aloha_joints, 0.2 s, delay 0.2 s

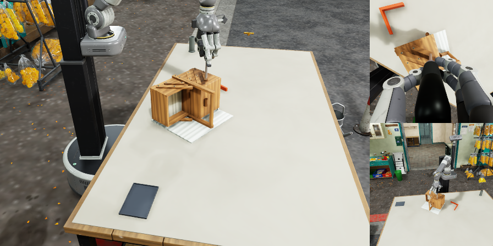R joints 22 38 -22 69 -14 90 -4, 585 -387 311, -2 -3 -100, 42 -91 2, 17, tips 0 -23 175, 30 16 178, 0 18 177, -30 95 176. Torso joints 744. Base. Camera 486 -1762 855, 1 84 -55, 100 -1 0
[0.392, 0.672, -0.388, 1.200, -0.247, 1.562, -0.075, 0.11, 0.000, -0.023, 0.175, 0.030, 0.016, 0.178, 0.000, 0.018, 0.177, -0.030, 0.095, 0.176, 0.744, 0.000, 0.000, 0.000]

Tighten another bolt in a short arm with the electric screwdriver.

[0.392, 0.678, -0.387, 1.206, -0.241, 1.550, -0.069, 0.01, 0.000, -0.001, 0.166, 0.030, -0.001, 0.170, 0.000, 0.003, 0.171, -0.030, 0.094, 0.176, 0.743, 0.000, 0.000, 0.000]
